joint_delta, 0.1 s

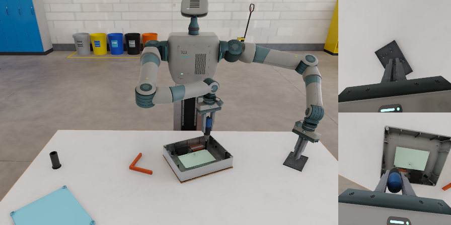R joints 75 5 -94 119 -106 93 90, 384 75 162, 0 0 -100, 40 -92 0, 37. L joints 42 82 -72 96 90 -53 -51, 457 566 39, 10 -19 -98, -87 -50 1, 10. Torso joints 772. Base. Camera 1604 -110 896, -89 -2 -46, -2 100 -1

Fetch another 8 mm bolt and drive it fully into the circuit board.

R506499506502509504501463 L496495498496497506500501 B500500500
